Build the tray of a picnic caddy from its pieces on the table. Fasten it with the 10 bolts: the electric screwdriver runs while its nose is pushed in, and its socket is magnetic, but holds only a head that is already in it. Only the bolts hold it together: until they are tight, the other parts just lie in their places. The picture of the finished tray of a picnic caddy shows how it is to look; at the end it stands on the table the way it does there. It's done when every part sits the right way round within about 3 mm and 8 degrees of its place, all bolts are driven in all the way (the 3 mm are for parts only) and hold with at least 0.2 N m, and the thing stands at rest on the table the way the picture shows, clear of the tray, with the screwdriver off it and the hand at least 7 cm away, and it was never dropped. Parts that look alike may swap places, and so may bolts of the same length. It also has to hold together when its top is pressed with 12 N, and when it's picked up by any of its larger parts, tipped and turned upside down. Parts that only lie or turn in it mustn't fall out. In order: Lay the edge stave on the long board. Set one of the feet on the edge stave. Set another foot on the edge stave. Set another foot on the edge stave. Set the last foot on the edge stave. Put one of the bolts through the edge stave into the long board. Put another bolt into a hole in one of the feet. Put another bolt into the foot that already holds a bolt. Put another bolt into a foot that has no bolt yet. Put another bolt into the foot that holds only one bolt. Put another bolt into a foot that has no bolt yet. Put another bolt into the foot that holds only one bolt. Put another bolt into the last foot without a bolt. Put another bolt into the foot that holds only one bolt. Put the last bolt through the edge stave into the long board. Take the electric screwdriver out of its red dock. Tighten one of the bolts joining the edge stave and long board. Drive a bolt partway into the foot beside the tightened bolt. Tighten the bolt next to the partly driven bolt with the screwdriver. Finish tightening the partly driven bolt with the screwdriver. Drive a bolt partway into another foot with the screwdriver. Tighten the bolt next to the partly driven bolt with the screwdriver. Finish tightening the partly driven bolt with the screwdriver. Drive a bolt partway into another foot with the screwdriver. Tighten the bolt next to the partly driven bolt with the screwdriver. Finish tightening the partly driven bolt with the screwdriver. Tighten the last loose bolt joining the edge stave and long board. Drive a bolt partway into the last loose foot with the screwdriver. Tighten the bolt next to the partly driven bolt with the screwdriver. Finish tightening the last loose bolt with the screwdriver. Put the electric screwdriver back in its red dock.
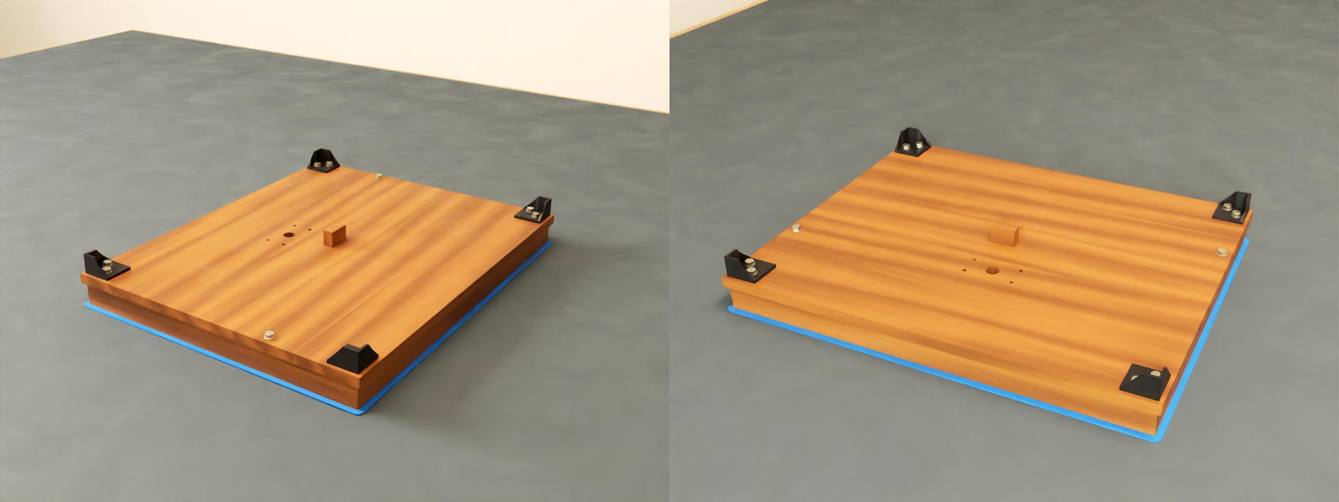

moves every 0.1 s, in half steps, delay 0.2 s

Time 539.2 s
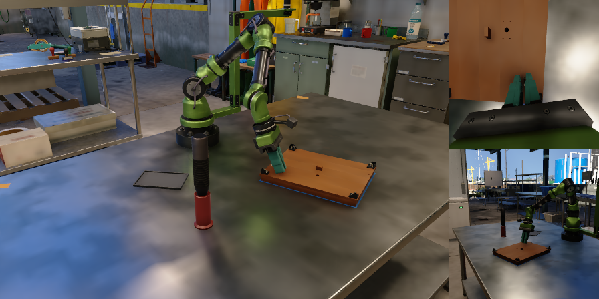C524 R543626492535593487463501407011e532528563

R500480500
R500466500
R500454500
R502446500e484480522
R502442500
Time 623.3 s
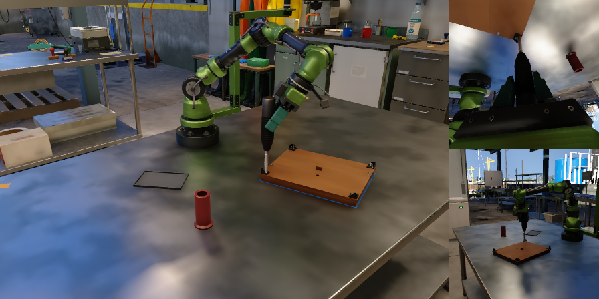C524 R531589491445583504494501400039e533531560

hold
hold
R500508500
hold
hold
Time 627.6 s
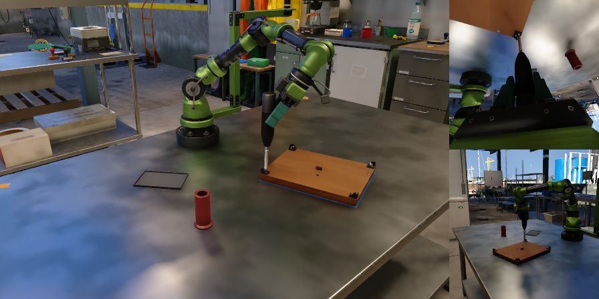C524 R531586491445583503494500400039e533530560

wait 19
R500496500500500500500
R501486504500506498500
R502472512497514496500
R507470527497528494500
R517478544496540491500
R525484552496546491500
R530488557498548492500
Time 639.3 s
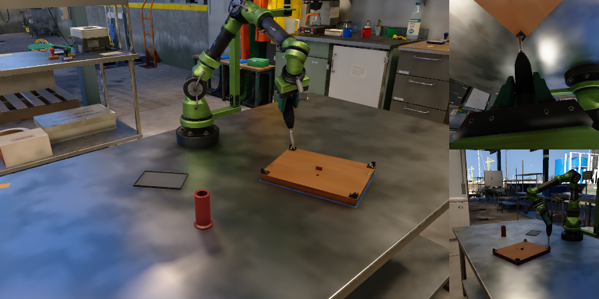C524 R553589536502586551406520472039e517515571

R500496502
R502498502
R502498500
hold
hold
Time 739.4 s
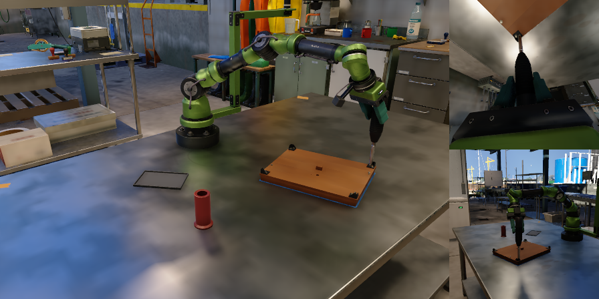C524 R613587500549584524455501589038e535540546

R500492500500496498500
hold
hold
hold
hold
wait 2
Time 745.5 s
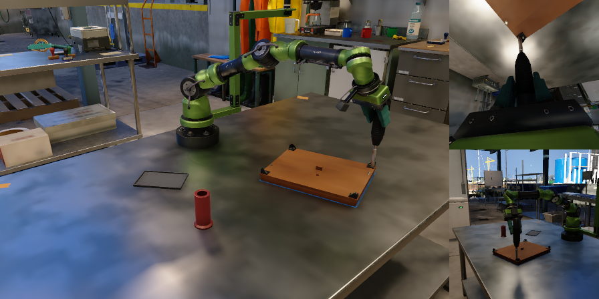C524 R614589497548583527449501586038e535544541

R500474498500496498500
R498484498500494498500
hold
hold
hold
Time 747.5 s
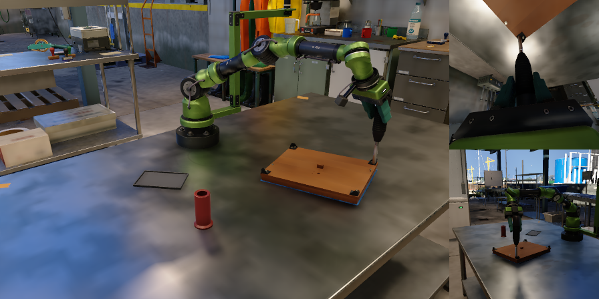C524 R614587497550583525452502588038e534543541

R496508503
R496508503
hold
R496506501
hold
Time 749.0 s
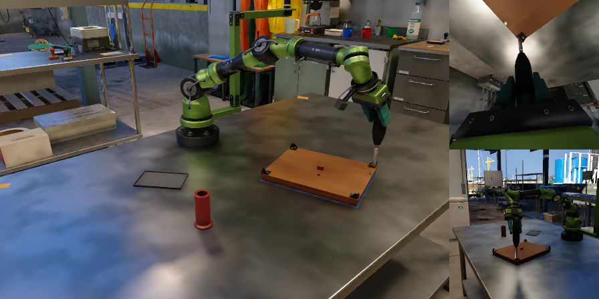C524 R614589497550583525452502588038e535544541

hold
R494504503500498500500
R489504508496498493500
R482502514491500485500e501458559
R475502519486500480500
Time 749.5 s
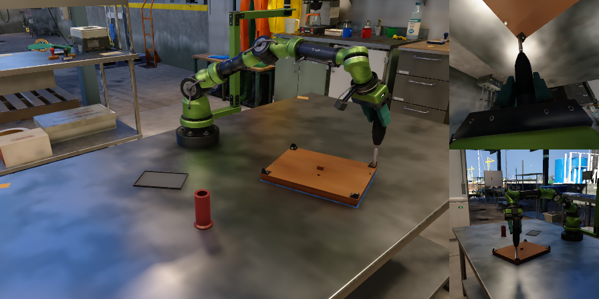C524 R614589497551583525452503588038e535543542

R470504522483500475500
R468506523482500473500
R469508520483498475500
R475508517486498478500
R482506512489500486500
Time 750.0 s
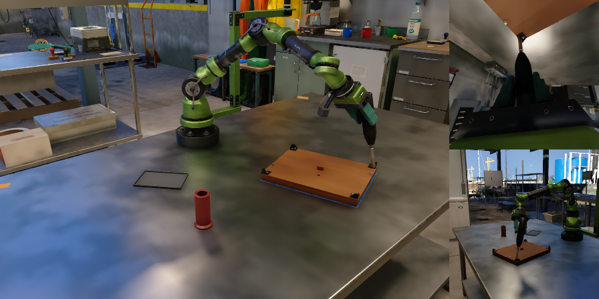C524 R606591503569571513456527585037e531527562

R491502506495500493500
hold
R498494500
R498490500
R496486503
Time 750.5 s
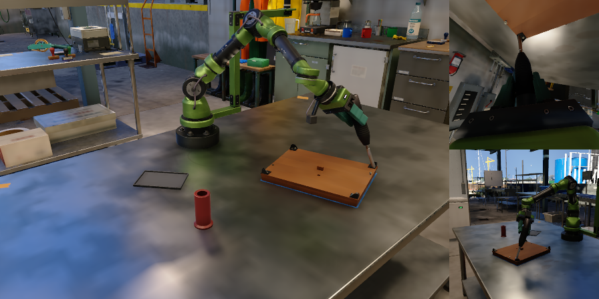C524 R602592505575565509459537583037e529525565

R500480502503500504500
R511474494511500514500
R523470483517500523500
R534476477520500527500
R538482474519500525500
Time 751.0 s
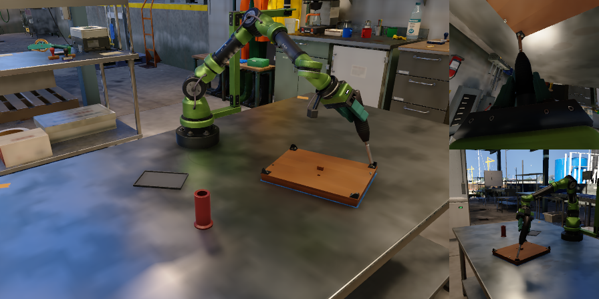C524 R603589505571569511457531585037e528524564

R535488479516500521500
R531490482514502520500
R526492485511502516500
R515494491
R506494497502500500500
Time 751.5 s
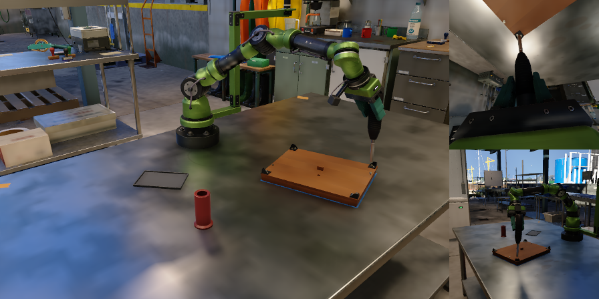C524 R612585499552582524452505587037e533538546

R502494500
hold
R502498502500500500500
hold
hold
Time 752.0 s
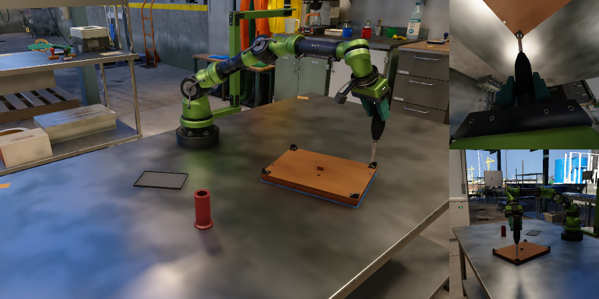C524 R613585498549583526452501588037e534543541

hold
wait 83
R491496504
R478494511
R474492511
R477496509
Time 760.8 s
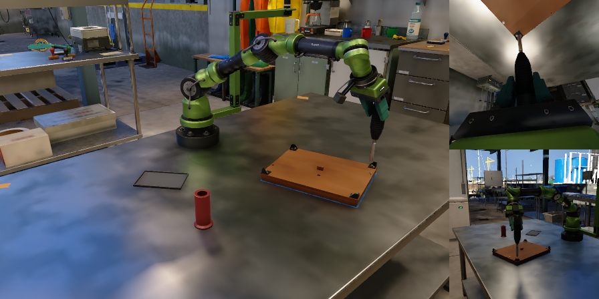C524 R612585499549583526452501588037e534542542

R485498505
R491496504
R494496501
R496496501
hold
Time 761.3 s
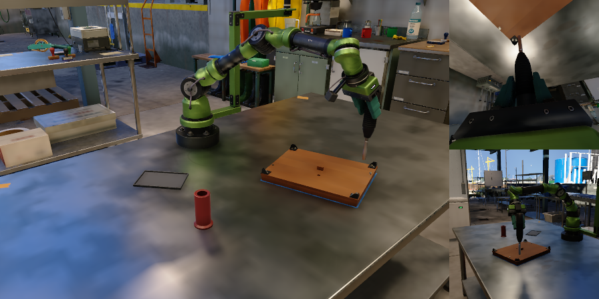C524 R608584501549583526452501588037e532536547

hold
R498498500
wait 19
R512500498
R530506496
R536510495
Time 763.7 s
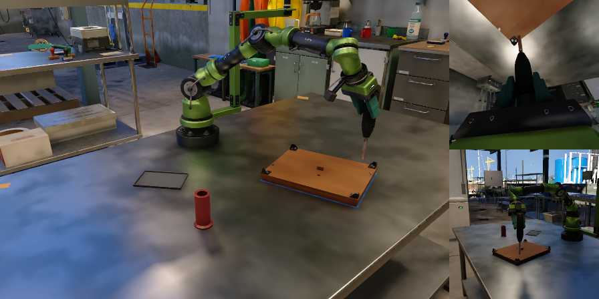C524 R607584501549583526452501588037e532535548

R528512497
R516510499
R506506499
R502504500
R500502500
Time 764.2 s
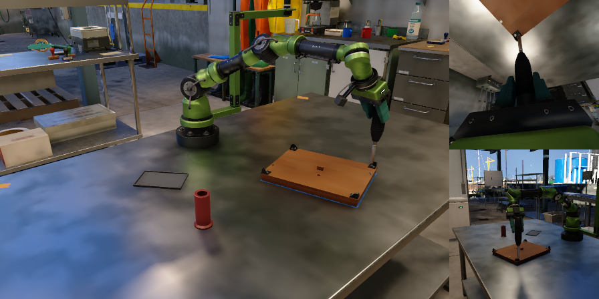C524 R614587500549583526452501588037e535542543

R500500500
R500500500
R500502500
hold
R500504500
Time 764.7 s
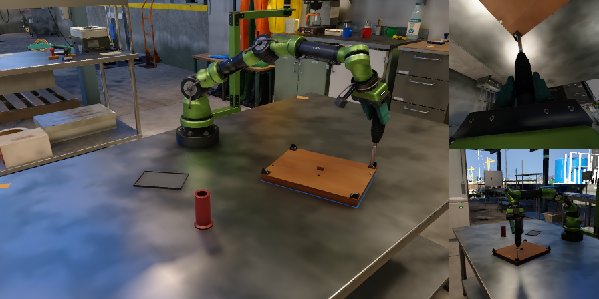C524 R615589500549583526452501588037e535543543

R498510500
R498512500
R500508500
hold
hold
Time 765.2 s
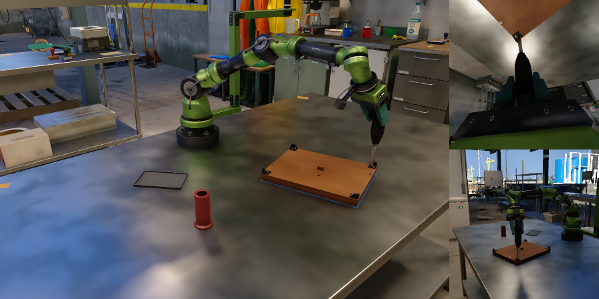C524 R614589500549583526452501588037e535542544

hold
hold
R500502500
R500498500
R500496500
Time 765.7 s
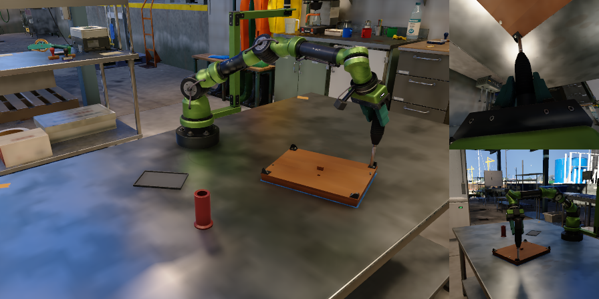C524 R614590500549583526452501588037e535543543

hold
hold
hold
hold
hold
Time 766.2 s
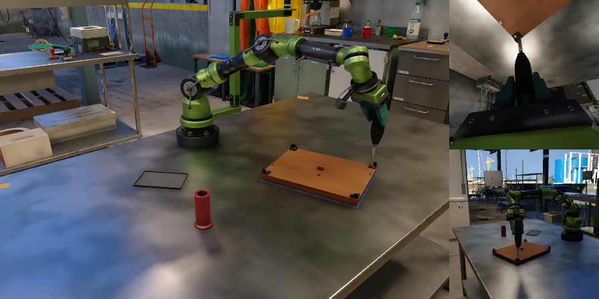C524 R614589500549583526452501588037e535543544

R500502500
R500510500
R500514500
hold
hold
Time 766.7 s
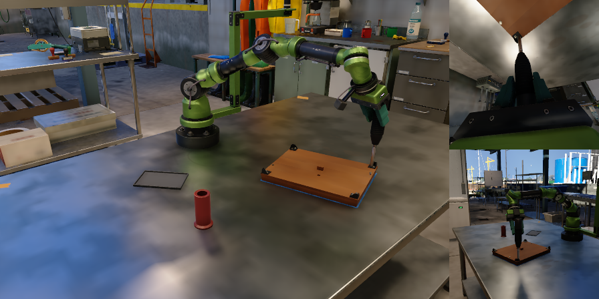C524 R614590500549583526452501588037e535543544

R502508500
hold
R502510500
R502512500
hold
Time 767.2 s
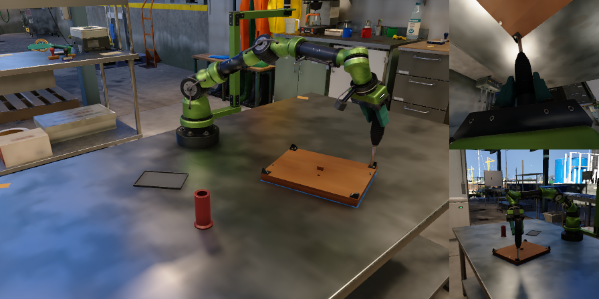C524 R614590500549583526452501588037e535543544

hold
hold
hold
hold
hold
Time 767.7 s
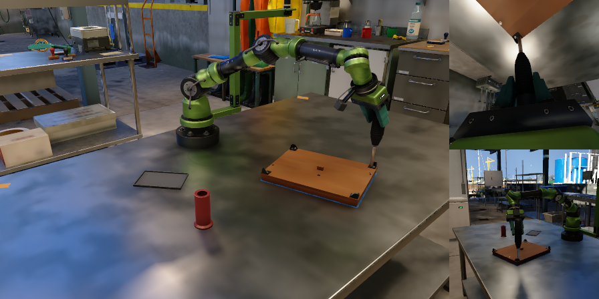C524 R614590500549583526452501588037e535543543

hold
hold
hold
hold
hold
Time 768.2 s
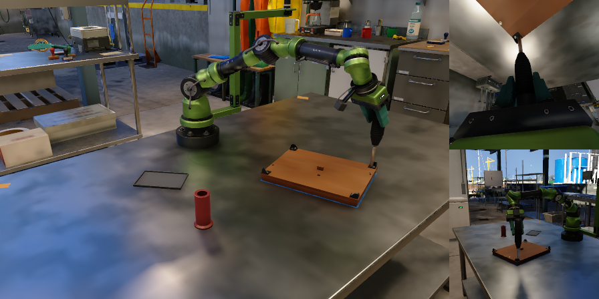C524 R614590500549583526452501588037e535543543

R500504502500496500500
R500494502500492500500
R500492502500492500500
R500494500
R500490500500508500500
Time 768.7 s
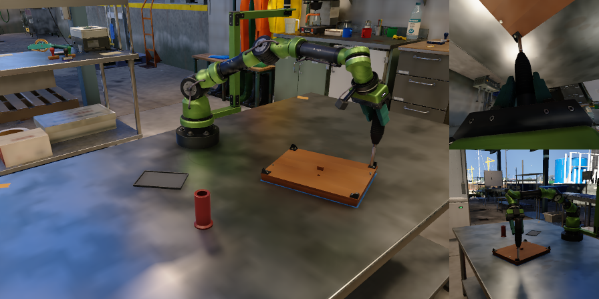C524 R614589500548583528448501586037e535544542

R500486500500518500500
R500480500
R500478500502498500500
R498484500502492500500
hold
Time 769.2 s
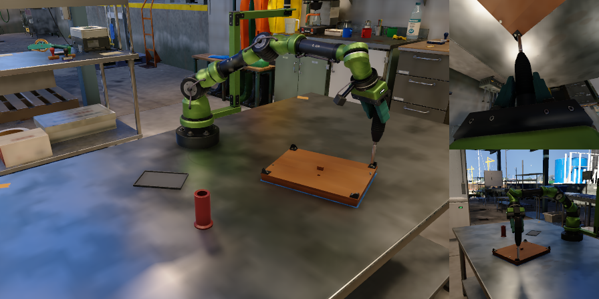C524 R614587500549584524455501589037e535541545

R500496500
R500496500500500498500
hold
hold
hold
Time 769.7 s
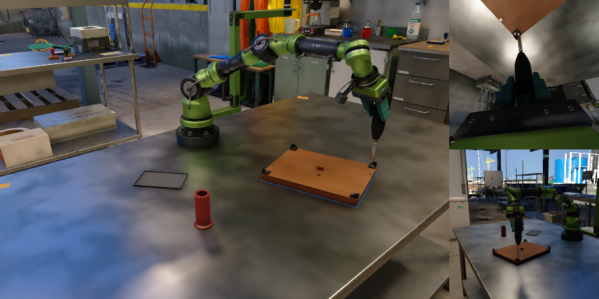C524 R614586500549583526452501588037e534542543

hold
hold
hold
R500498500
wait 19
R495484495500504500500
R489464486500512500500
R473462469502524498500
R453476450502538498500
R452500454502536500500
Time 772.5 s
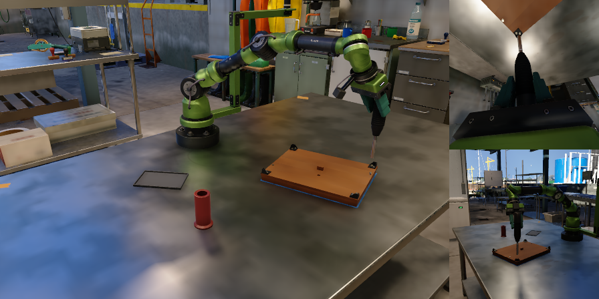C524 R611580497552583521461501592037e532538544

R470524471502524500500
R487528488500512500500
R495514495
hold
hold
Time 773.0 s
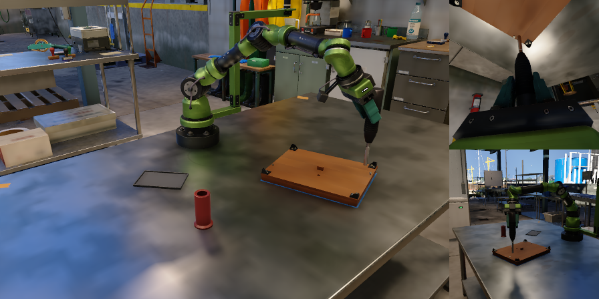C524 R604584490555583511480500598037e531533549

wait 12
R500498500
R509502492
R519506482
R517508482
R510508488
R507506495
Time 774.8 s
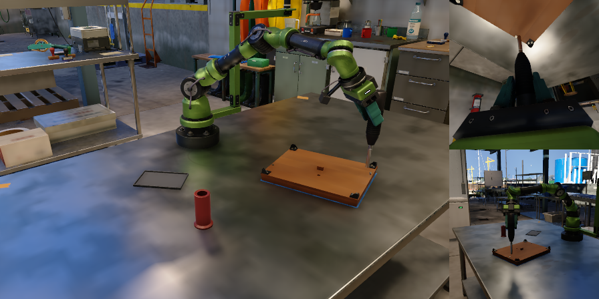C524 R606585488555583511480500598037e532536546

R504504499
R500502500
R500502500
hold
R500500500
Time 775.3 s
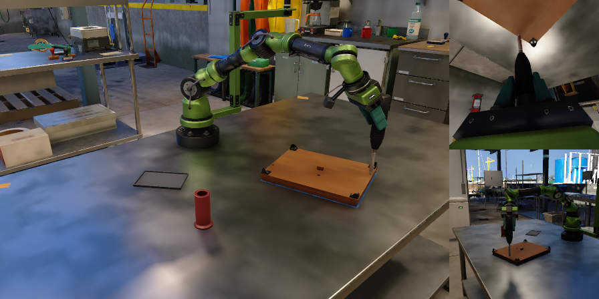C524 R608587486555583511480500598037e533539544

R498500500
R498502500
R500506500
R500510498
R500512498
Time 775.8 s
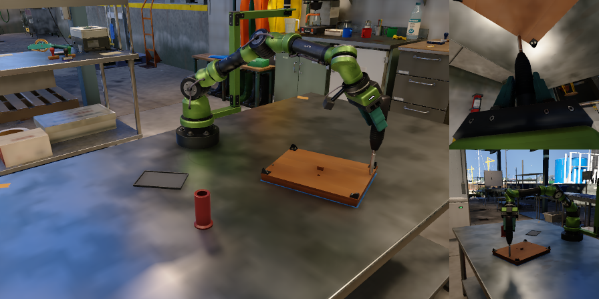C524 R608588486555583511480500598037e533539544

hold
hold
hold
R503508504502500500500
R504506501
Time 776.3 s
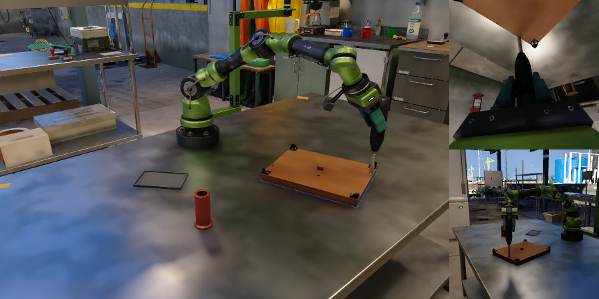C524 R608589486555583510480501598037e533539544

R500504500
R498500502
hold
R500502502
hold
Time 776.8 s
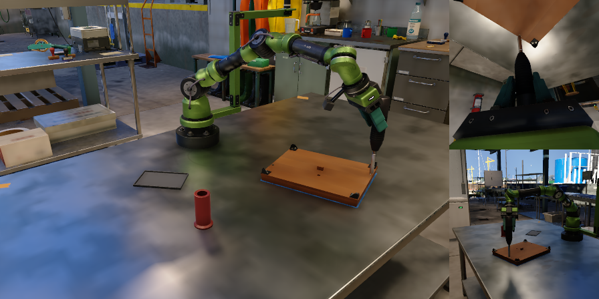C524 R608588486555583511480501598037e533539544

hold
hold
hold
R500506500
R498510500
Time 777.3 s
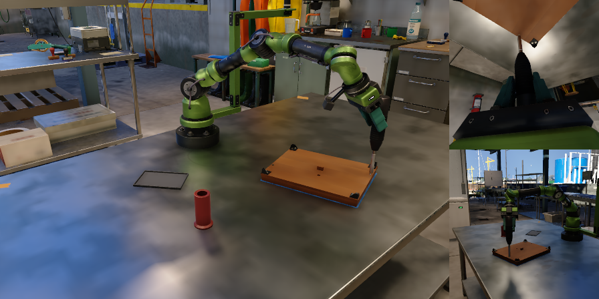C524 R608588486555583511480500598037e533539544

hold
hold
R500506502
hold
hold
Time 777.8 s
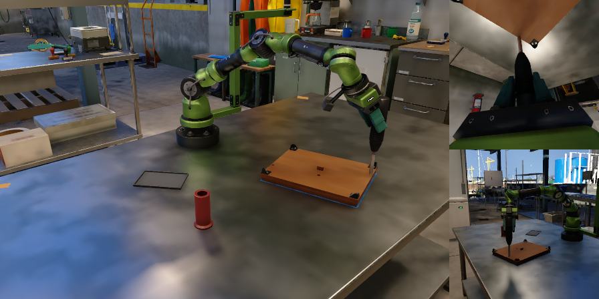C524 R608589486555583511480500598037e533539544

hold
hold
hold
R500504498
hold
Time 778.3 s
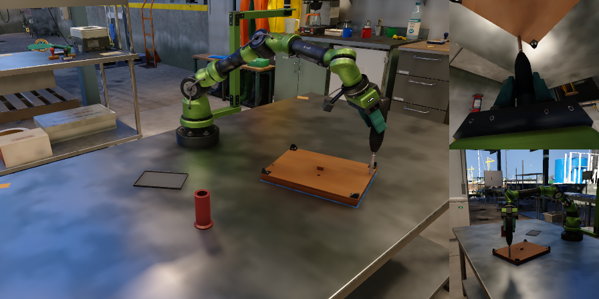C524 R608589486555583511480500598037e533539544

R502504500
hold
R502498500
R500494500
R500494500
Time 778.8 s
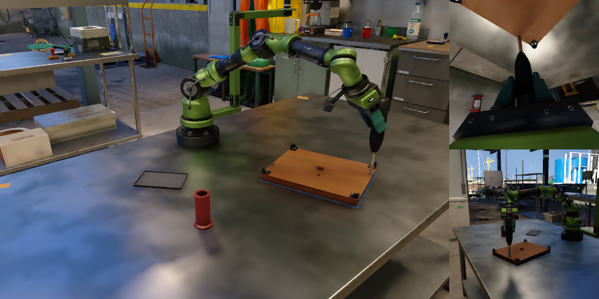C524 R608589486555583511480500598037e533539544

hold
hold
hold
hold
hold
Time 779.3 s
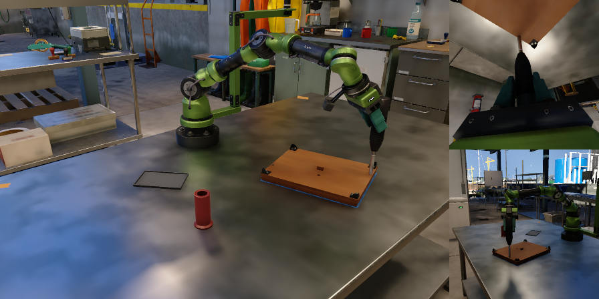C524 R608589486555583511480500598037e533539544

R500500500
R500510500
R500514500
hold
hold
